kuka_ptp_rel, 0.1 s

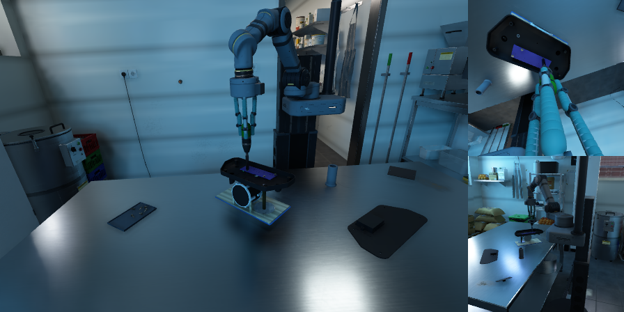R joints 39 3 33 86 -22 74 -84, 474 -366 277, -4 1 -100, 37 -93 -3, 35. Torso joints 818. Base. Camera 1288 -438 512, -93 2 -37, 5 100 -5

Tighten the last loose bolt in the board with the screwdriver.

PTP_REL {A1 0.04, A2 -0.04, A3 0.34, A4 -0.57, A5 -0.09, A6 0.31, A7 -0.12}
GRIP(0.0)
